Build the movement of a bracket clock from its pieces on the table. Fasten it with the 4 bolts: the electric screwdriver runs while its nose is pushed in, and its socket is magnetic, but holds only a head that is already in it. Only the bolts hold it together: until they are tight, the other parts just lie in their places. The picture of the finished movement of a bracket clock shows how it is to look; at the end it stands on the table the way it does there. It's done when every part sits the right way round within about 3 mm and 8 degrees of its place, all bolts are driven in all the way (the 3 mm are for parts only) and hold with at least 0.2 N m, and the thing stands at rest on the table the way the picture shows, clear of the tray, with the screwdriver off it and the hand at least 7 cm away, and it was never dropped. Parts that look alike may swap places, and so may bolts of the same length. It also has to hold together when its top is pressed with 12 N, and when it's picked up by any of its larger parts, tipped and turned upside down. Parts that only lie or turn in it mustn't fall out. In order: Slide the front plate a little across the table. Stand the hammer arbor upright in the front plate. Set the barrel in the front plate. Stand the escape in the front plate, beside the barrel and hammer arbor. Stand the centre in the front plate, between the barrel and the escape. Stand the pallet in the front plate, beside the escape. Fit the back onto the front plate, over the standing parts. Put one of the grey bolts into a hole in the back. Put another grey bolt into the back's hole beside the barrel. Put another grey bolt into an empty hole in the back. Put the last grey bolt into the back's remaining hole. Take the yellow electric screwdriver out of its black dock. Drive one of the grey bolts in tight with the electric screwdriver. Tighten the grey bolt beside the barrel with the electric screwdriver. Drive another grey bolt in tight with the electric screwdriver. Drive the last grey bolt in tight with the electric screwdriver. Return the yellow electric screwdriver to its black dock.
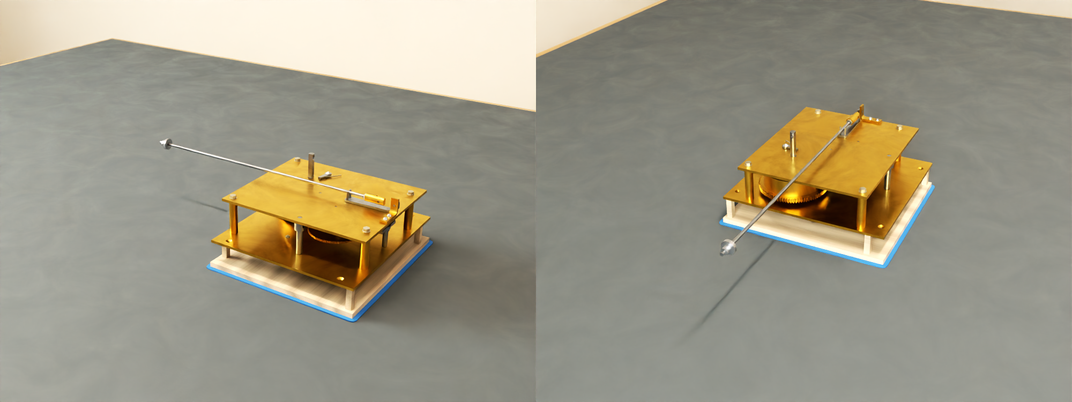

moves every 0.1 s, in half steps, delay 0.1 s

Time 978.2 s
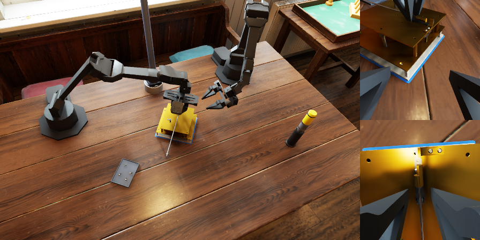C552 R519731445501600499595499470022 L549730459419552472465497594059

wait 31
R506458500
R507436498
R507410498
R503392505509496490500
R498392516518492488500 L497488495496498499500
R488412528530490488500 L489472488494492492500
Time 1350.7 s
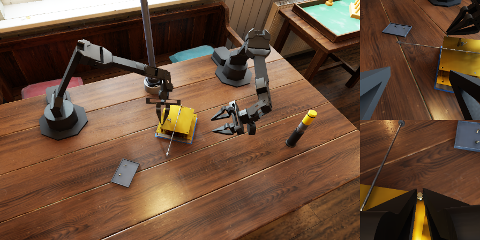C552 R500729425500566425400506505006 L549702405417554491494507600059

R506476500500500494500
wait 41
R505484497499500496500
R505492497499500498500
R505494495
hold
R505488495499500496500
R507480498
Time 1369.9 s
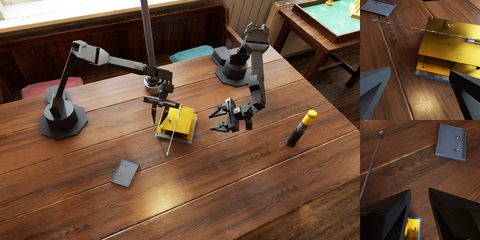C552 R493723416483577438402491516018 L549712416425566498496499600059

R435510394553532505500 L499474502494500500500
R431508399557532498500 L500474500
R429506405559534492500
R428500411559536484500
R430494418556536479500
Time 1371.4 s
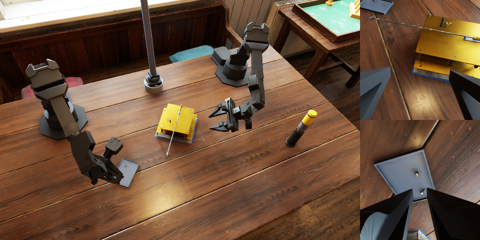C552 R455731366521591537420494560014 L549712416425566498496499600059

R514536510
R512522510
R511504505
R508492500497498497500
R505488497
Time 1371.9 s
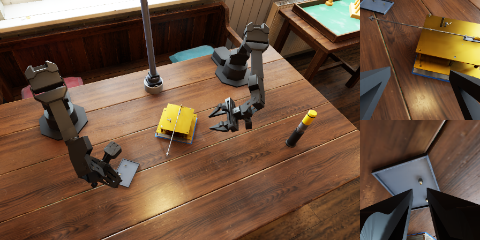C552 R456737367527589537423497563014 L549712416425566498496499600059

R505486495
R505486495497500497500
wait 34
R505488497
R510502503
R514520510499500498500
R517534520
R518542524
R517536521
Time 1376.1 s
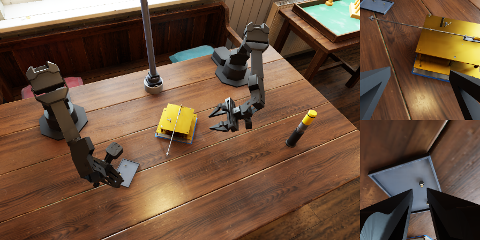C552 R457741369527589537422497563014 L549712416425566498496499600059

R514526516501500498500
R511516512
R507506506
R504496499
R504488493497500497500
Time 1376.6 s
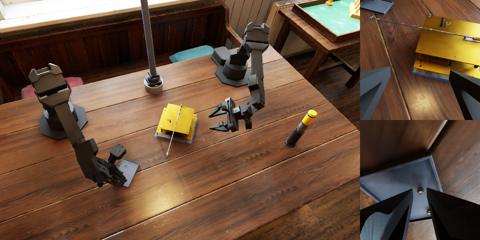C552 R459746372527589538422497563014 L549712416425566498496499600059

R504486493
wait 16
R504494493
R504498495498500499500
R504500495
hold
R504492495
R506486493495500496500
hold
hold
hold
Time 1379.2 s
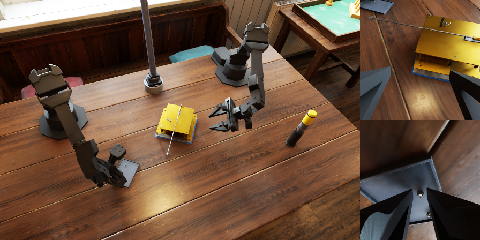C552 R459746371527589538422497563014 L549712417425566498496499600059

R505484495497500497500
hold
hold
hold
hold
R502492499499500498500
R501502502501500498500
R501504502502500501500
R499504502
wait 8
R502496499498500499496
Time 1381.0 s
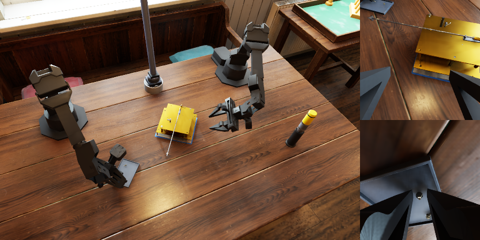C552 R459747372526588538422496563014 L549712417425566498496499600059

R503494497
R503494497497500497497
hold
R501492496497500497497
hold
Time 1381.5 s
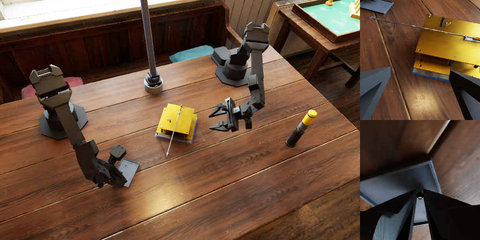C552 R459747372527588538422496563007 L549712417425566498496499600059

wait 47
R503480497
R507448491495498496500
R517416492490492491500
R538392492479478477500
R557388498470462466500
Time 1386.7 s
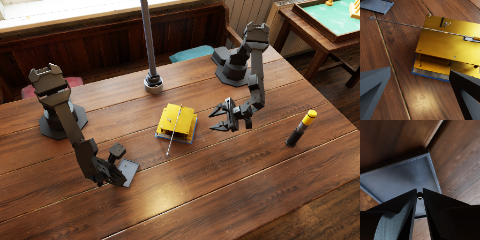C552 R459743372527588539421497562006 L549712417425566498496499600059

R570404503465452461500
R574418509465450461500
R576426511465450461500
R574430511463450460500
R573434515463448460500
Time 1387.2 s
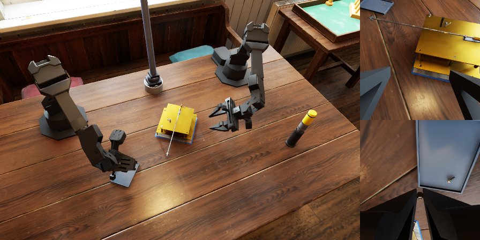C552 R470731374535588533408525531006 L549712417425566498496499600059

R574440517465448461500
R575450521467448462500
R574458525469448464500
R575462530469448464500
R574464532467450463500
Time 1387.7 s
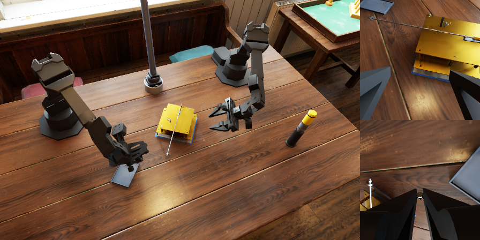C552 R483726379543585530413548488006 L549712417425566498496499600059

R576466534467450463500
R574466533466450465500
R574464533466450465500
R571464535466450465500
R573466537467450463500
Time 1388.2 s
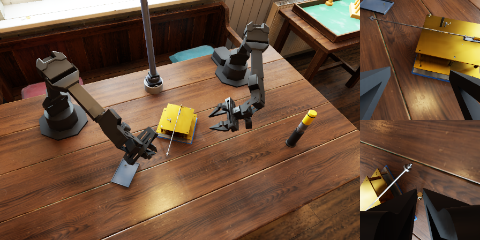C552 R496722386550581529437558448006 L549712417425566498496499600059

R571464541467450463500
R570464545467452463500
R569462549465452463500
R569462551465452463500
R568462553464452465500
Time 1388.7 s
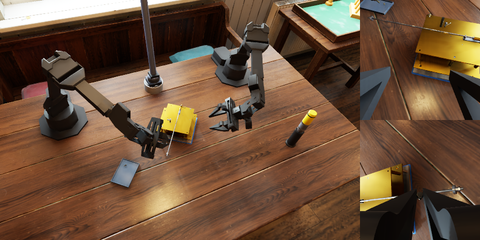C552 R507719394557577531471553421006 L549712417425566498496499600059

R566466554464454465500
R564470554465454463500
R563476557463454462500
R562482559463454462500
R559486563464454465500
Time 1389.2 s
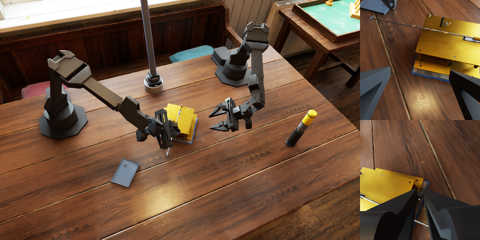C552 R519716406563571533516530406006 L549712417425566498496499600059

R553498561466456467500
R543518552472464473500
R533534538479474479500
R521540521
R510536509
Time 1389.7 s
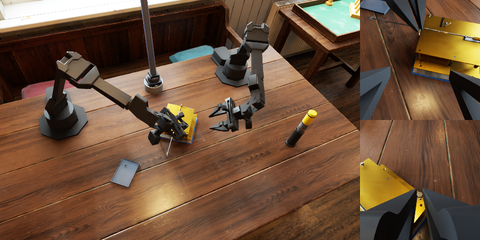C552 R526720417565567537544507410006 L549712417425566498496499600059

R503520503
R504500501
R504482499499500496500
R507474498500500494500
hold
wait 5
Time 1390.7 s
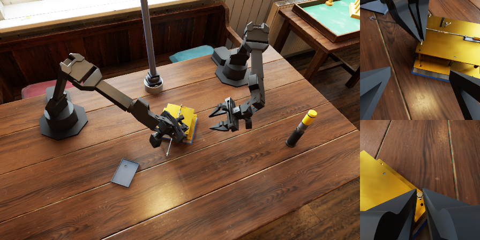C552 R527726418565566537546504411006 L549712417425566498496499600059

hold
hold
hold
hold
hold
hold
hold
hold
hold
hold
hold
hold
hold
hold
hold
hold
hold
hold
hold
hold
hold
hold
hold
hold
hold
hold
hold
hold
hold
hold
hold
hold
hold
hold
hold
hold
R505476497
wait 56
R505484497
R502500499499498498500
R502514499
R501520498500498500500
R501516498501498498500
hold
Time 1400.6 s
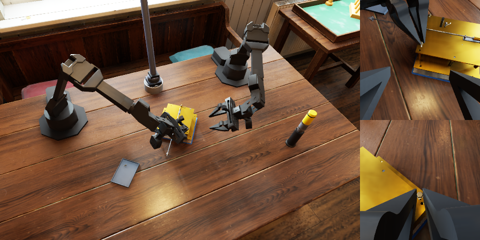C552 R527728418565566538548504412006 L549712417425566498496499600059

R504494495
R505480495
R506474493499502496500
hold
R507472496498500493500
